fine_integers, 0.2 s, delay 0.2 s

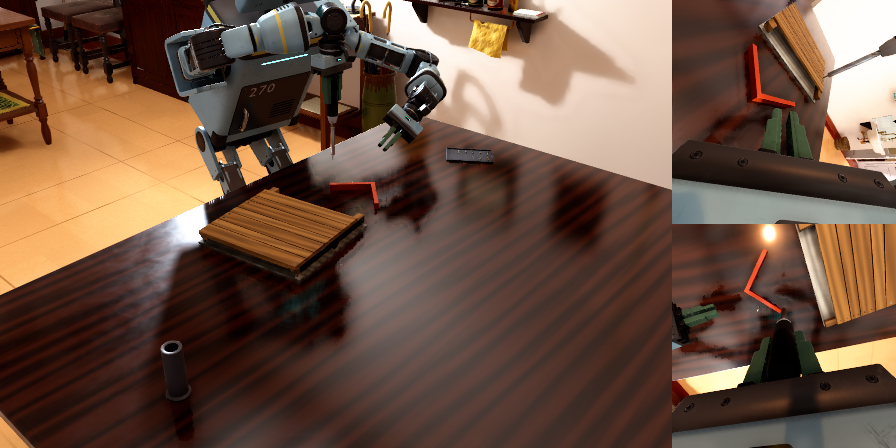R 520 -81 295, 1 0 -100, 17 -99 0, 29. L 523 110 106, 16 -89 -42, -67 -42 62, 9. Base. Camera 1921 -1149 920, -69 53 -50, 61 79 0
51957,-8099,29498,31271,2681,160,2928,52302,10961,10646,19618,-6517,6344,855,0,0,0

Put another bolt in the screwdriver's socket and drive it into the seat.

51813,-16371,29438,31254,2684,111,1,52575,15791,10196,22076,-1720,2832,928,-5,9,1
